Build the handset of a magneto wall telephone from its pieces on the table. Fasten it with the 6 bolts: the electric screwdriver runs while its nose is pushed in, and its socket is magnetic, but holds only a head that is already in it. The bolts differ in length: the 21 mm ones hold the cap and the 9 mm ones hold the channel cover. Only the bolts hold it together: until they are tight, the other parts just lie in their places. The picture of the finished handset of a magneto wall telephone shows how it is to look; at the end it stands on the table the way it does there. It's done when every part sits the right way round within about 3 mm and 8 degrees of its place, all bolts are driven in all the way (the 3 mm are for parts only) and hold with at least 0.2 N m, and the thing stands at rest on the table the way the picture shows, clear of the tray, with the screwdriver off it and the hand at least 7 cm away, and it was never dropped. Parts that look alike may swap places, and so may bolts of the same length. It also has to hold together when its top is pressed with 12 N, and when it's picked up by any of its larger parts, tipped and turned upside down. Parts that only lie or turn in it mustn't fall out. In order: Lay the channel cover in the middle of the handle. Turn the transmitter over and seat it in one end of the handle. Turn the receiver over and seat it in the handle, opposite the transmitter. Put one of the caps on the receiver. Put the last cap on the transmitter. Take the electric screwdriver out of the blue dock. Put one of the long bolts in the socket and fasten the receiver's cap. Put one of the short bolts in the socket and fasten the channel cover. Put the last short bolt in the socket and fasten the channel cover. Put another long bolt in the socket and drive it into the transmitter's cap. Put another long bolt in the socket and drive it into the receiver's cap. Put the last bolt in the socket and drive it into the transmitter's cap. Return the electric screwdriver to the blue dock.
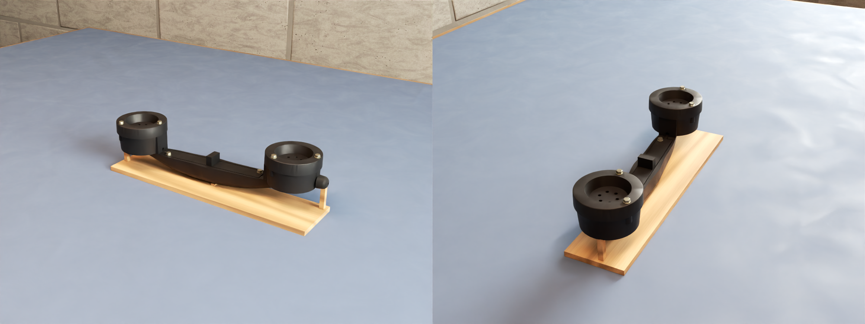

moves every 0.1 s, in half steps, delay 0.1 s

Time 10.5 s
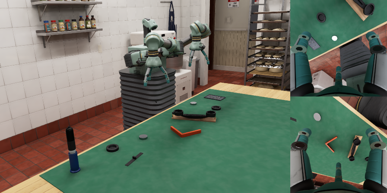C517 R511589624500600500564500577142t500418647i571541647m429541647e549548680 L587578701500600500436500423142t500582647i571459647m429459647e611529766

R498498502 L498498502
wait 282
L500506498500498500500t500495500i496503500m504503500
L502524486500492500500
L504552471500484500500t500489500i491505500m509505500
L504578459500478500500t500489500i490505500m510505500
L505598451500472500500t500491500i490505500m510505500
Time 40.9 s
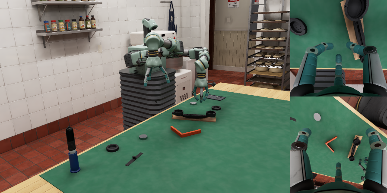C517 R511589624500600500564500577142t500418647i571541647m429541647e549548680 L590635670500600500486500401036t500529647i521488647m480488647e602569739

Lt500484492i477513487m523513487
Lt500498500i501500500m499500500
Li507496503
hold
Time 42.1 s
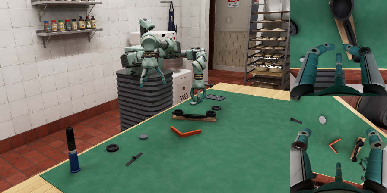C517 R504589616500600500564500577142t500418647i571541647m429541647e542548671 L583635661499600500486499401025t500521647i517490646m482490646e595569730

B499452500
B499447500
B500443501
B500439501
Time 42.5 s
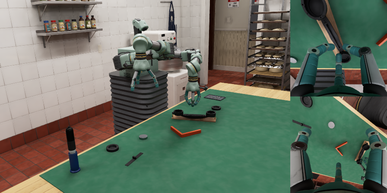C517 R492589601500600500564500577142t500418647i571541647m429541647e530548657 L571635647499600500486500401025t500521647i517490646m482490646e583569716

B500436500
B500432500
B500430500
B499428501
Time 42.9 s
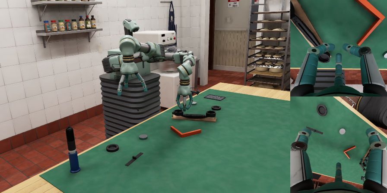C517 R476589581500600500564500577142t500418647i571541647m429541647e514548637 L554635627499600500486500401025t500521647i517490646m482490646e567569696

B499427501
B500426501
B500426500
B500426500
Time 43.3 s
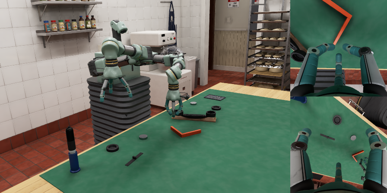C517 R457589559500600500564500577142t500418647i571541647m429541647e495548615 L536635605500600500486500401025t500521647i517490646m482490646e548569674

B500426501
B500427501
B499429501
B499432500
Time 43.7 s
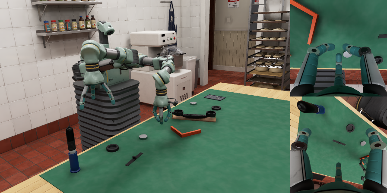C517 R439589536500600500563500577142t500418647i571541647m429541647e476548592 L517635582500600500487500401025t500521647i517490646m482490646e529569651

B500435500
B500438500
B500442501
B500446501
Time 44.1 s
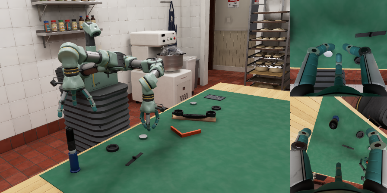C517 R422589515501600500563500577142t500418647i571541647m429541647e459548572 L500635561500600500487500401025t500521647i517490646m482490646e512569631

B500450501
B500455500
B500460500
B500465500
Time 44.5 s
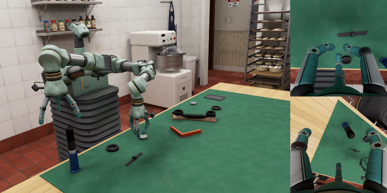C517 R409589499500600500563500577142t500418647i571541647m429541647e447548556 L487635546500600500487500401025t500521647i517490646m482490646e499569615

B500471501
B500477500
B500483500
B500489500
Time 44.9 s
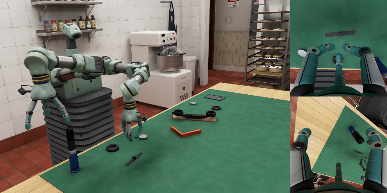C517 R401589490501600500563499577142t500418647i571541647m429541647e439548547 L479635536500600500487500401025t500521647i517490646m482490646e492569606

hold
hold
hold
hold
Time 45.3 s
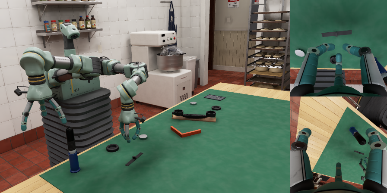C517 R400589488500600500563500577142t500418647i571541647m429541647e437548545 L478635534500600500487500401025t500521647i517490646m482490646e490569604

hold
hold
hold
hold
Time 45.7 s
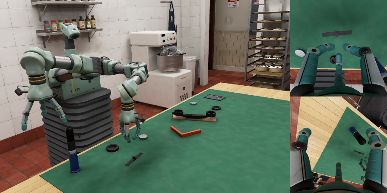C517 R400589488500600500563500577142t500418647i571541647m429541647e437548544 L478635534500600500487500401025t500521647i517490646m482490646e490569604

hold
hold
hold
hold
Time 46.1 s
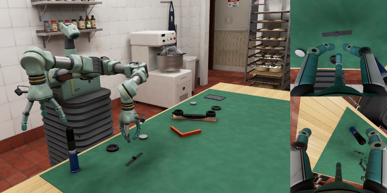C517 R400589488500600500563500577142t500418647i571541647m429541647e437548544 L478635534500600500487500401025t500521647i517490646m482490646e490569604

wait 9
L499512506
L497532508
L495550511500502500500
L494554511
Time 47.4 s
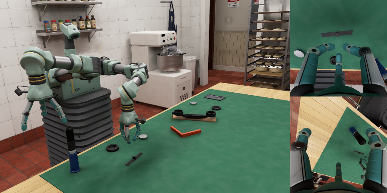C517 R400589488500600500563500577142t500418647i571541647m429541647e437548544 L478638535499600500487500401025t500521647i517490646m482490646e490570604

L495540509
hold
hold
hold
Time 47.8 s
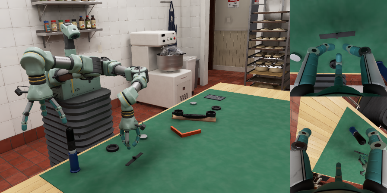C517 R400589488500600500563500577142t500418647i571541647m429541647e437548544 L477645535500600500486500401025t500521647i517490646m482490646e490575604

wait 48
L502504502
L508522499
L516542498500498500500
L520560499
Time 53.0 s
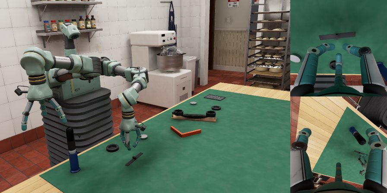C517 R400589488500600500563500577142t500418647i571541647m429541647e437548544 L478647535499600500486500401025t500521647i517490646m482490646e490575604

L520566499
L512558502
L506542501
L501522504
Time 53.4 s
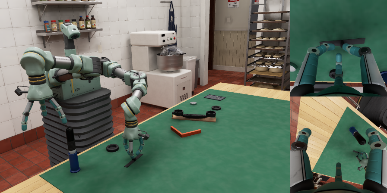C517 R400589488500600500563500577142t500418647i571541647m429541647e437548544 L481658534499600500487500401025t500520647i517490646m482490646e488582603

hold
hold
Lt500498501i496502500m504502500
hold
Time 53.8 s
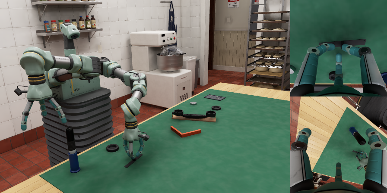C517 R400589488500600500563500577142t500418647i571541647m429541647e437548544 L480658534500600499487499401023t500518645i517490646m482490647e488584603

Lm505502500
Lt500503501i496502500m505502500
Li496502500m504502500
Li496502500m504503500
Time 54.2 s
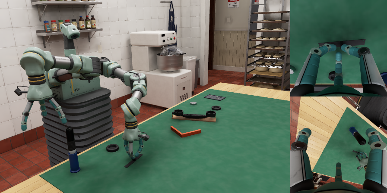C517 R400589488500600500563500577142t500418647i571541647m429541647e437548544 L480658534500600499487498401015t500517645i513492646m487493647e488584603

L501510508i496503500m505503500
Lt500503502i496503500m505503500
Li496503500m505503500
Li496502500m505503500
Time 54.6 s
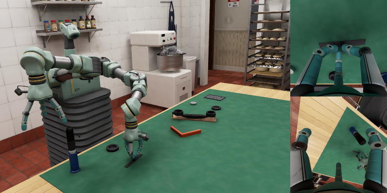C517 R400589488500600500563500577142t500418647i571541647m429541647e437548544 L481658534500600499487499401008t500518645i508495647m492496647e488584603

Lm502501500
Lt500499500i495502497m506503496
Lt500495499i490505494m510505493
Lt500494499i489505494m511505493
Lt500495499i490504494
